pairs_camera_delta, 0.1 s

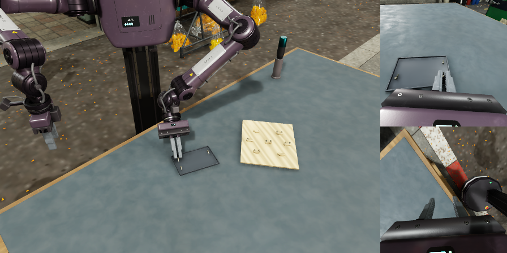R -423 42 923, 1 77 64, -23 -62 75, 44. L -44 102 1062, 17 95 -26, -98 14 -15, 6. Base. Camera 772, -1 -77 -64

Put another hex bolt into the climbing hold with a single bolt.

R: position x=+0 y=+0 z=+0 | L: position x=+1 y=-14 z=-12 rotation rx=+0.6 ry=-0.7 rz=+0.0 grip=-2 | base forward=+0 left=+0 turn_left=+0.0
